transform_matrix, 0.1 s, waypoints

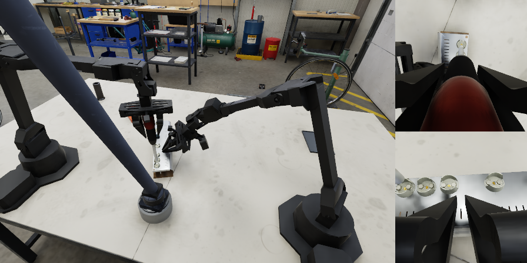R 208 50 52, -27 65 -71, 92 38 0, 8. L 139 57 181, -1 -2 -100, -39 92 -2, 35. Camera -310 -211 571, 77 20 -60, 26 -97 1
right matrix: -0.273 0.923 -0.269 0.208 0.654 0.384 0.652 0.050 0.705 0.002 -0.709 0.052; gripper: 0.008
left matrix: -0.921 -0.389 -0.015 0.139 -0.388 0.921 -0.024 0.057 0.023 -0.017 -1.000 0.181; gripper: 0.035

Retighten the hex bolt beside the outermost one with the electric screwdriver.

right matrix: -0.286 0.920 -0.269 0.209 0.650 0.392 0.651 0.050 0.704 0.011 -0.710 0.052; gripper: 0.009
left matrix: -0.927 -0.374 -0.012 0.139 -0.374 0.927 -0.024 0.057 0.020 -0.017 -1.000 0.181; gripper: 0.024
